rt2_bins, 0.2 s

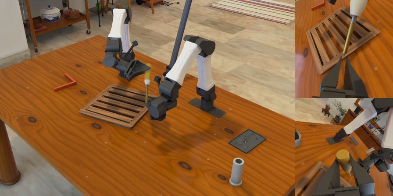R 225 49 190, -43 84 -34, 45 53 72, 31. L 326 155 76, 1 -73 -68, -85 36 -40, 13. Camera 1321 1198 1026, -58 -61 -54, -72 69 -2

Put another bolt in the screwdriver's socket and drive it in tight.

0 129 123 133 121 135 126 183 131 145 136 133 125 129 209
